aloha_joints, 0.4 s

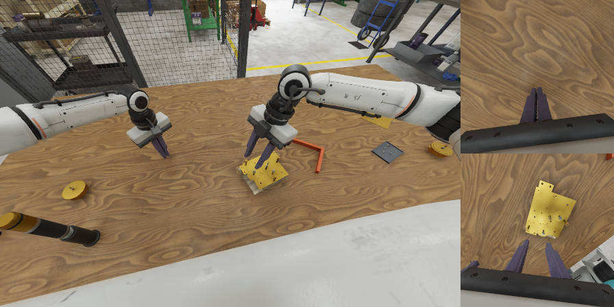R joints 77 50 -83 110 -89 80 124, 411 -150 127, -6 25 -97, -90 -42 -5, 44. L joints 84 24 -105 66 92 -72 82, 563 167 41, 0 0 -100, -63 77 0, 3. Torso joints 360. Base. Head -12 54. Camera 142 -15 560, 58 -12 -81, -21 -98 0
[1.474, 0.411, -1.833, 1.155, 1.611, -1.259, 1.436, 0.03, 1.341, 0.867, -1.443, 1.927, -1.546, 1.391, 2.162, 0.34, 0.360, 0.000, 0.000, 0.000, -0.208, 0.942]

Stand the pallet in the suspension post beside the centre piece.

[1.519, 0.393, -1.815, 1.308, 1.593, -1.304, 1.141, 0.00, 1.164, 0.937, -1.292, 1.697, -1.174, 1.276, 1.436, 0.34, 0.363, 0.000, 0.000, 0.000, -0.208, 0.942]
